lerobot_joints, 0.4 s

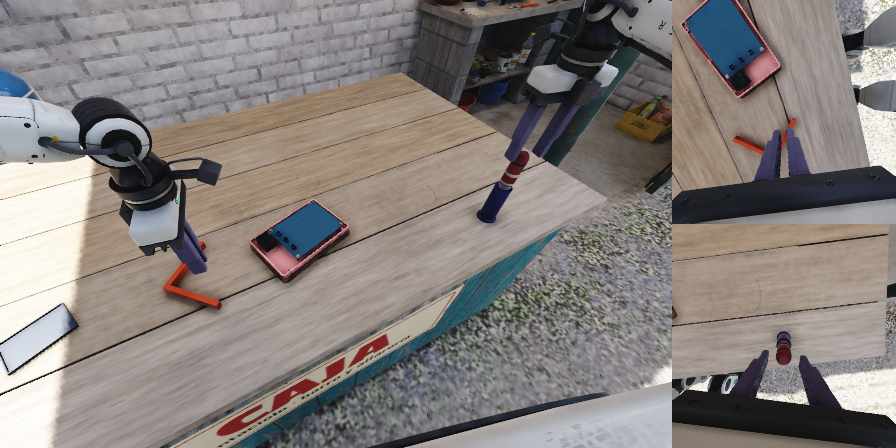R joints 97 50 -94 47 -88 94 -5, 561 -506 206, 1 0 -100, 2 -100 1, 56. L joints 113 32 -126 99 -73 65 -26, 468 172 128, 0 0 -100, -99 -11 0, 11. Torso joints 352. Base. Camera 147 -15 558, 64 -13 -76, -20 -98 0
{"right_j1.pos": 97.0, "right_j2.pos": 50.2, "right_j3.pos": -93.7, "right_j4.pos": 46.7, "right_j5.pos": -87.9, "right_j6.pos": 93.8, "right_j7.pos": -4.7, "right_grip.pos": 44, "left_j1.pos": 112.6, "left_j2.pos": 31.9, "left_j3.pos": -126.2, "left_j4.pos": 99.3, "left_j5.pos": -73.4, "left_j6.pos": 64.5, "left_j7.pos": -26.4, "left_grip.pos": 9, "t1.pos": 352.2, "forward.pos": 0.0, "left.pos": 0.0, "turn_left.pos": 0.0}

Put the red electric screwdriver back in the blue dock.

{"right_j1.pos": 100.1, "right_j2.pos": 48.9, "right_j3.pos": -93.5, "right_j4.pos": 44.6, "right_j5.pos": -88.3, "right_j6.pos": 97.4, "right_j7.pos": -5.6, "right_grip.pos": 44, "left_j1.pos": 112.6, "left_j2.pos": 31.9, "left_j3.pos": -126.2, "left_j4.pos": 99.3, "left_j5.pos": -73.4, "left_j6.pos": 64.5, "left_j7.pos": -26.4, "left_grip.pos": 9, "t1.pos": 352.7, "forward.pos": 0.0, "left.pos": 0.1, "turn_left.pos": 0.0}
